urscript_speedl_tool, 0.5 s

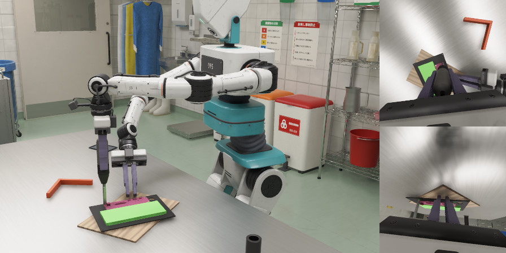R -199 617 1335, 15 64 -76, 98 0 19, 14. L -273 475 1249, 0 100 0, -24 0 97, 38. Base. Camera 1400, 0 27 96, 100 -1 0

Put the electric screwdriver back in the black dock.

speedl(in_tool([-0.003, 0.001, -0.017, 0.00, 0.00, 0.00]), a=5) # right
rq_move(228) # right
speedl(in_tool([-0.008, -0.009, -0.166, 0.00, 0.00, 0.00]), a=5) # left
rq_move(199) # left
set_base([0.000, 0.000, 0.000])
